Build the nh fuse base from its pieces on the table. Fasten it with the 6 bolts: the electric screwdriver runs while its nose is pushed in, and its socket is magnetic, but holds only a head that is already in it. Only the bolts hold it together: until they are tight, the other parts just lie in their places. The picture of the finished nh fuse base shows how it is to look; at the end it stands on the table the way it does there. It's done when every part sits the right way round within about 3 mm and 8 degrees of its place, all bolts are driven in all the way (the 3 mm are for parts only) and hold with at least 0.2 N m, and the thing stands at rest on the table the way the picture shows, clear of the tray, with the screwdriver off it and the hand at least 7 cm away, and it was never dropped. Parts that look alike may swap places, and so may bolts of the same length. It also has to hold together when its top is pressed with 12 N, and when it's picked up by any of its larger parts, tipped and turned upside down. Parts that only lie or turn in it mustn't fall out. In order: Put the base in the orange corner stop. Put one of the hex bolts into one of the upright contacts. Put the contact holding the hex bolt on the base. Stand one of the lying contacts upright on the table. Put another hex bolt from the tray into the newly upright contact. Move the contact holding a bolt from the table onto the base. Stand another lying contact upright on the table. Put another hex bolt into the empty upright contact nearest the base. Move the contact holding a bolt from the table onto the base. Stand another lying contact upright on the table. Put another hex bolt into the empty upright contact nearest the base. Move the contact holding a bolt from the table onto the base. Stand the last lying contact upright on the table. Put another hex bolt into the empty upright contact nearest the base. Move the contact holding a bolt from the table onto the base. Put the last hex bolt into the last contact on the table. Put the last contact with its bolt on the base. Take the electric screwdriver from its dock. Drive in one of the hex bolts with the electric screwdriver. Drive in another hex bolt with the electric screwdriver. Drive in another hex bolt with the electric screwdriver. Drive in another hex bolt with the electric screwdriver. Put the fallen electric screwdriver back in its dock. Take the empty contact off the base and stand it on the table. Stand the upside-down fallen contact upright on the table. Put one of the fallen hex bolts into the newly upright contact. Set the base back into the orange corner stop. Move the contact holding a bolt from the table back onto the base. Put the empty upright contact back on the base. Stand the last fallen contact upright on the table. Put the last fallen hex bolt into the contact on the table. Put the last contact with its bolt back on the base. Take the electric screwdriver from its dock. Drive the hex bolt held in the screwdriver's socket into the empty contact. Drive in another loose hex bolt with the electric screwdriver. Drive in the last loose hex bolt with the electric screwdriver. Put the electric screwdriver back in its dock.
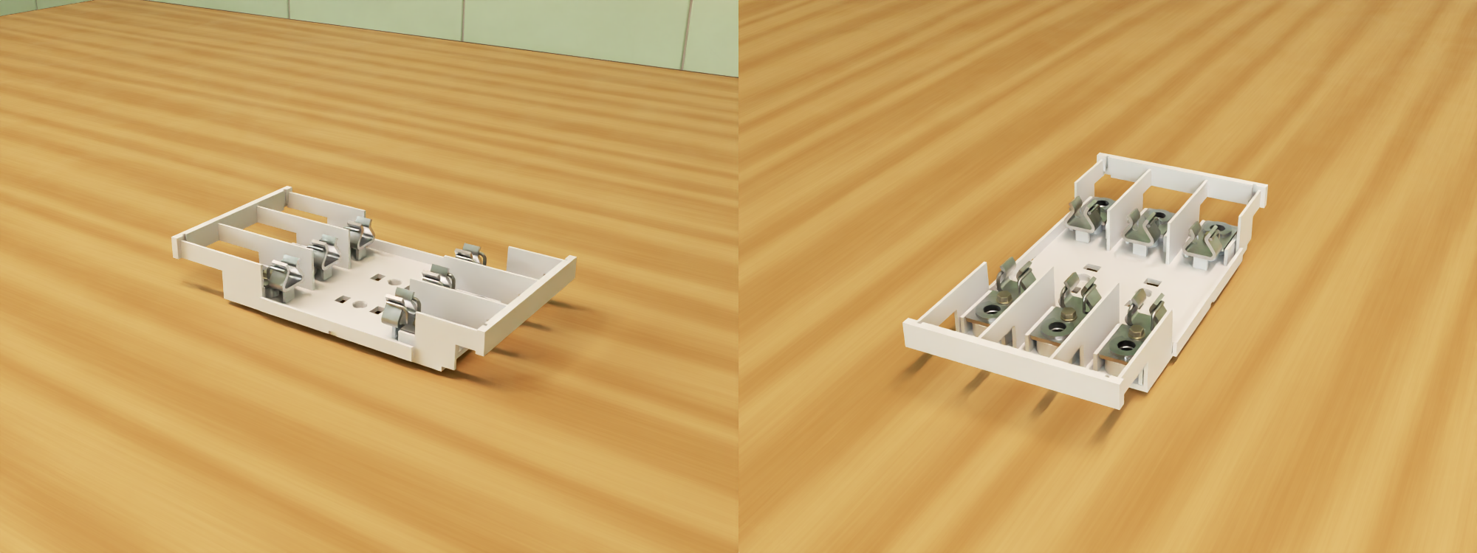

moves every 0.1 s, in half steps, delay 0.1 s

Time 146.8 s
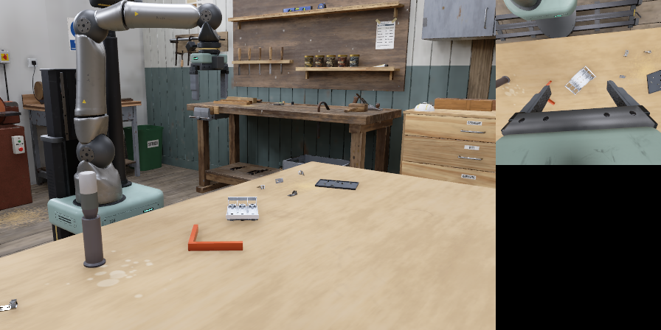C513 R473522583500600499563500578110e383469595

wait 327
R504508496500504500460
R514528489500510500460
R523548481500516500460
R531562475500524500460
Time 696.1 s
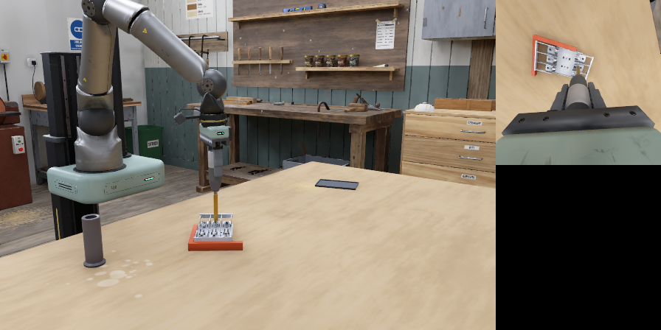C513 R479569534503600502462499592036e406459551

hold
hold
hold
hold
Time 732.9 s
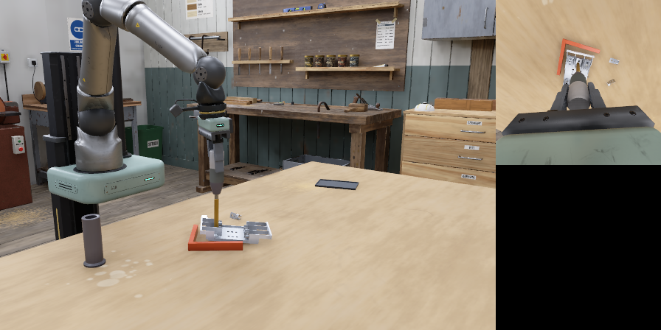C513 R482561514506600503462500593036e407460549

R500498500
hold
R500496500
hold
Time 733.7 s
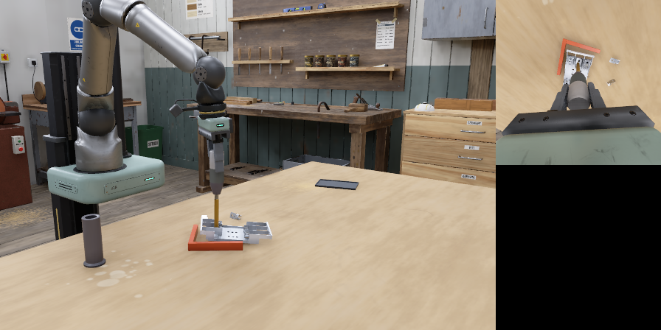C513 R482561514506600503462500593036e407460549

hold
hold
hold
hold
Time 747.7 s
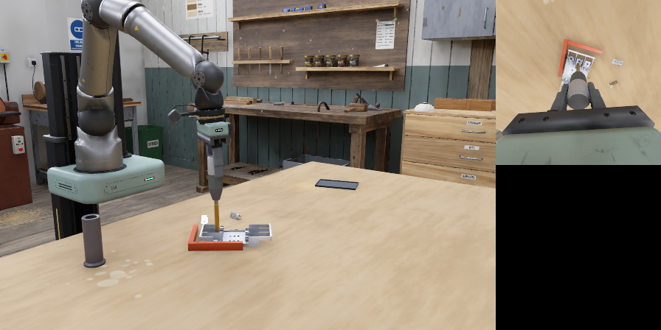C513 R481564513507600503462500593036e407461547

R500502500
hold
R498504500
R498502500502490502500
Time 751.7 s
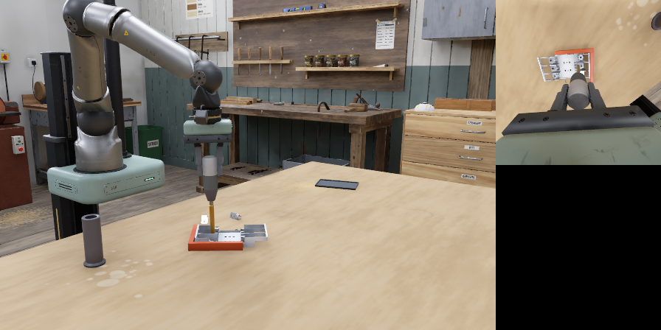C513 R478563510502600505400502496036e399467536

R498502502
hold
hold
hold
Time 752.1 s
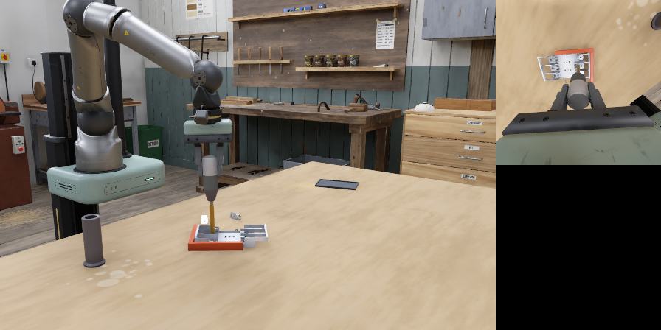C513 R478563510502600505400502496036e400468536

hold
hold
hold
hold
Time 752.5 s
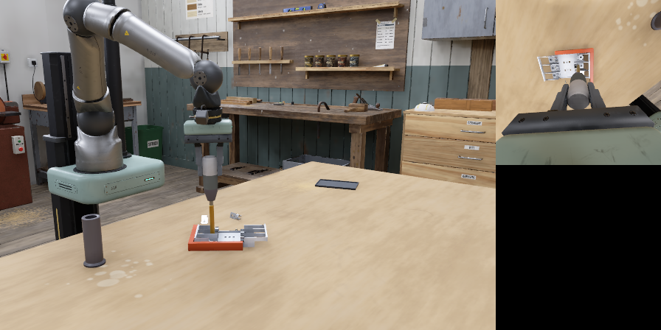C513 R478563510501600506400501496036e400468536

hold
hold
hold
R498504502
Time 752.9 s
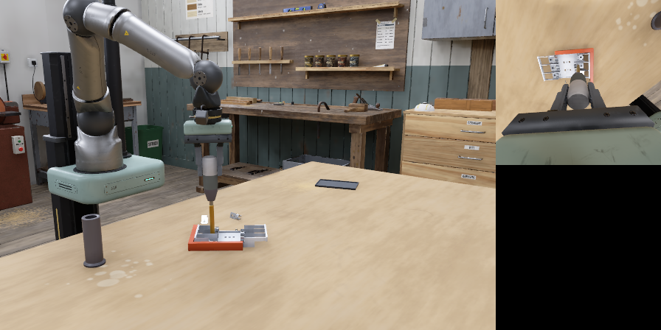C513 R478563510501600505400501496035e400468536

R498502502
hold
hold
hold
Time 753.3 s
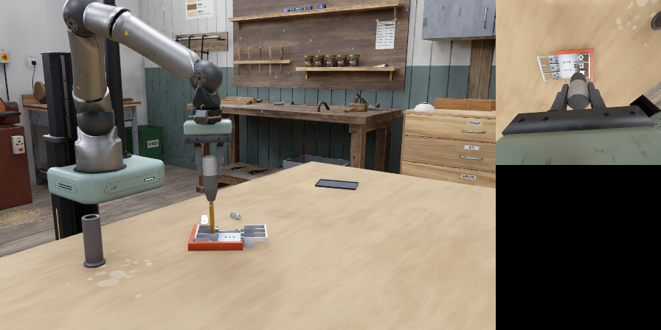C513 R478563510502600505400502496035e400467536

hold
hold
hold
hold
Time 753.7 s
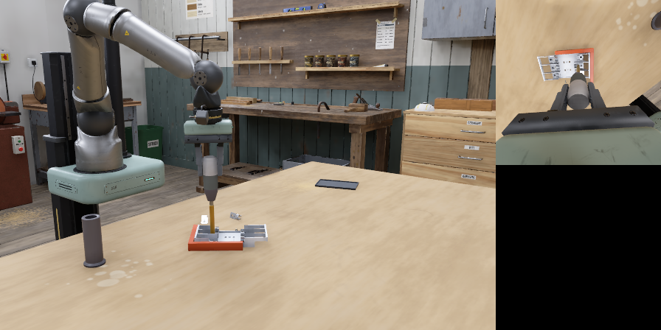C513 R478563510501600505400502496036e400468536

hold
hold
hold
hold
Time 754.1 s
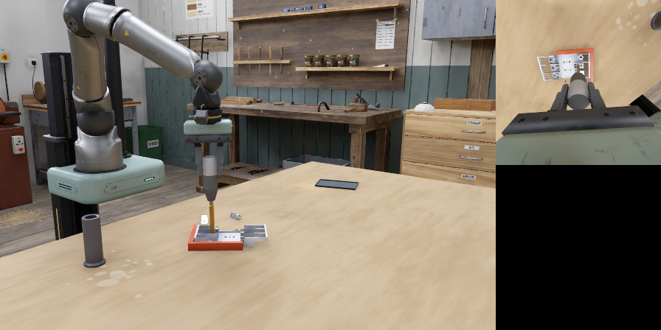C513 R478563510501600505400501496036e400468536

hold
hold
hold
hold
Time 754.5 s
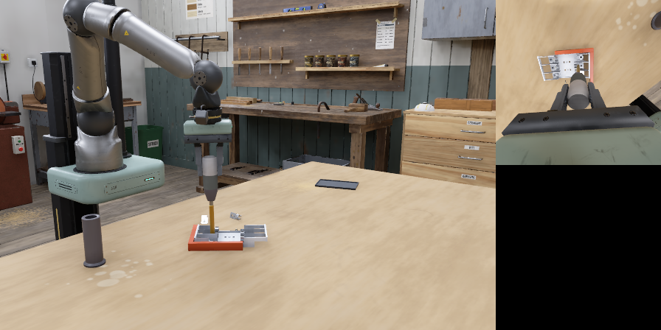C513 R478563510501600505400501496036e400468536

hold
R498504502
R498502502
hold
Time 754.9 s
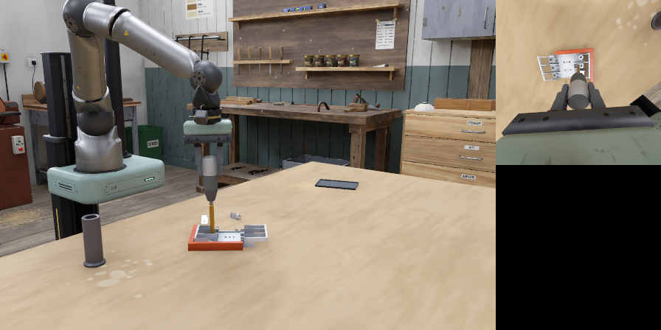C513 R478563510502600505400502496036e400467536

hold
hold
hold
hold
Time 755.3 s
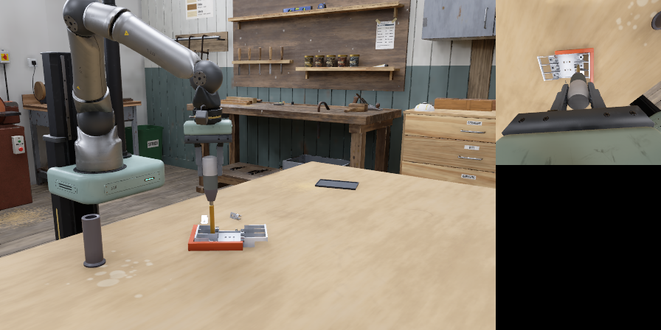C513 R478563510502600505400502496036e399467536

hold
hold
hold
hold
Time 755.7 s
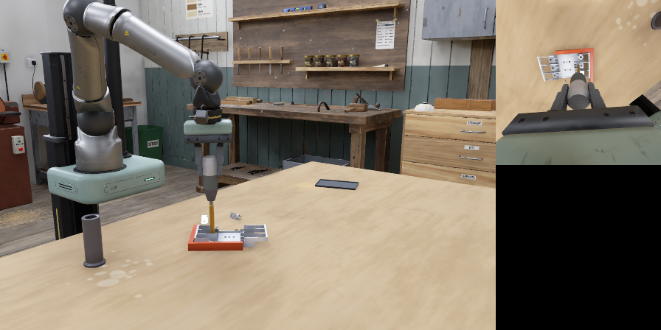C513 R478563510501600505400502496036e400467536

hold
hold
hold
hold
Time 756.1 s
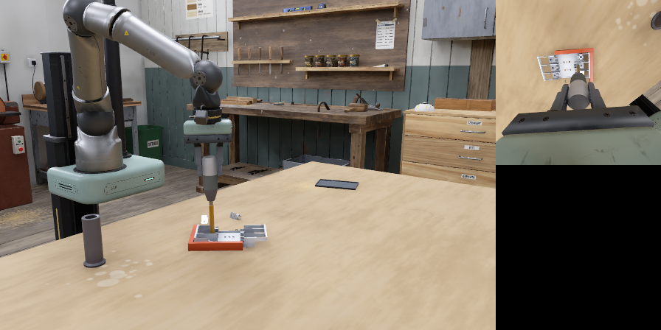C513 R477563510501600505400502496036e400467536

hold
hold
hold
hold
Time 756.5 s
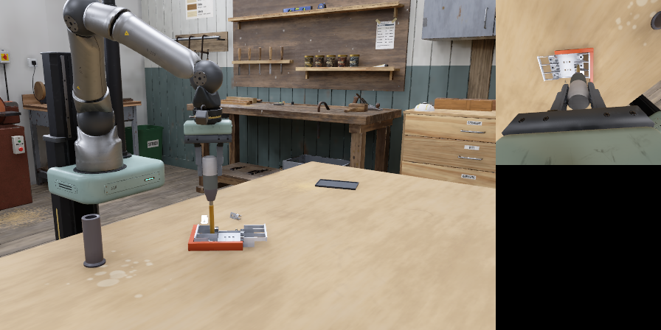C513 R478563510501600505400501496036e400468536

hold
hold
hold
hold
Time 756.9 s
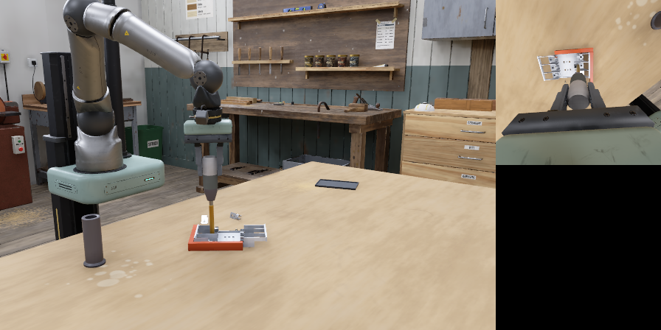C513 R478563510501600506400501496036e400468536

hold
hold
hold
hold
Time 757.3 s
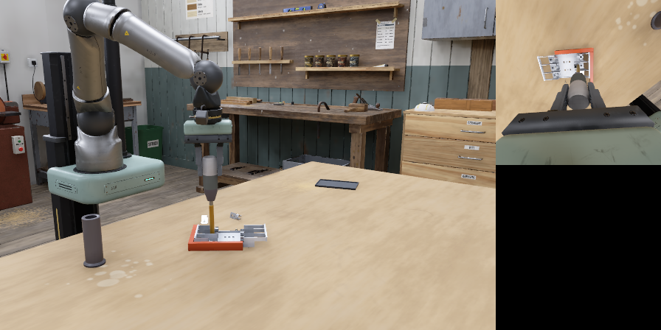C513 R477563510501600505400501496035e400468536

hold
R500502502500500504500
R500502506498500504500
R502504506496500504500
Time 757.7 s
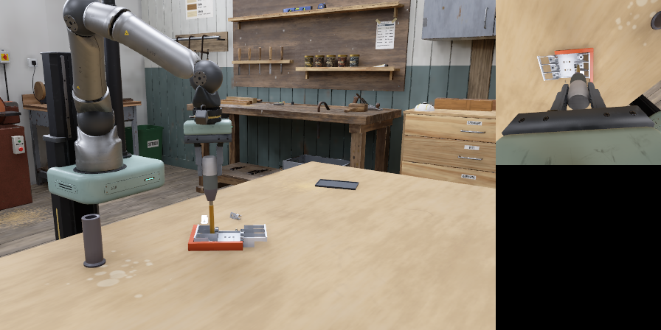C513 R478563511501600505400501496036e400467537

hold
R500502502
hold
R500504502
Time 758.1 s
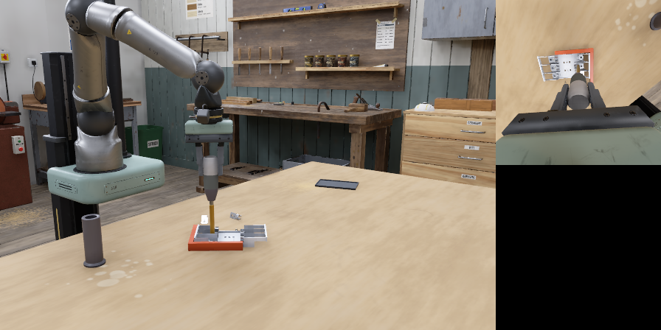C513 R478564511501600503400501496036e400467537

R500502500
hold
R500504502
R500502502
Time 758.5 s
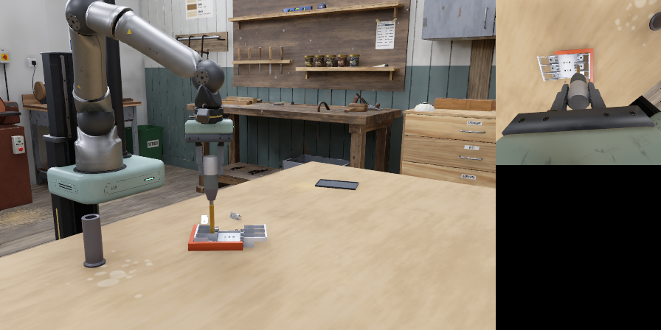C513 R478563511501600502400501496036e400467537

hold
hold
hold
hold
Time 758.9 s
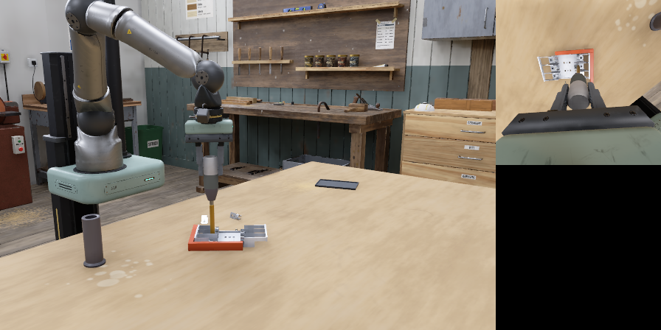C513 R478563511501600502400501496036e400466538

hold
hold
hold
R498504502
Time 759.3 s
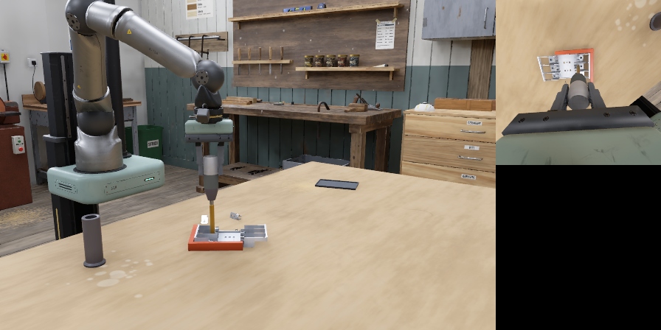C513 R478563511501600502400501496036e400466538

R500502502
R498504502
R498502502
hold
